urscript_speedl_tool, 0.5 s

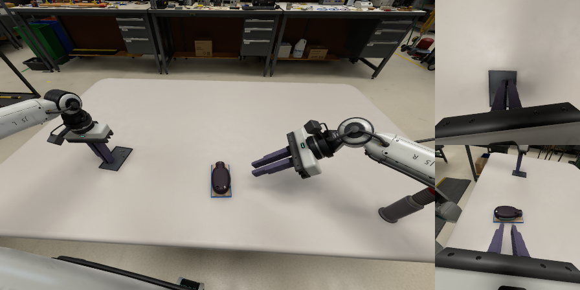R 124 431 298, -74 67 9, 12 0 99, 20. L -426 511 396, -1 100 0, -100 -1 1, 6. Base. Head 12 47. Camera 528, 0 73 68, 100 0 0

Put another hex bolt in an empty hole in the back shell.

speedl(in_tool([0.000, 0.000, 0.000, 0.00, 0.00, 0.00]), a=5) # right
rq_move(214) # right
speedl(in_tool([0.023, -0.075, -0.071, 0.25, 0.12, -0.22]), a=5) # left
rq_move(255) # left
set_base([0.000, 0.000, 0.000])
set_head([0.00, 0.00])
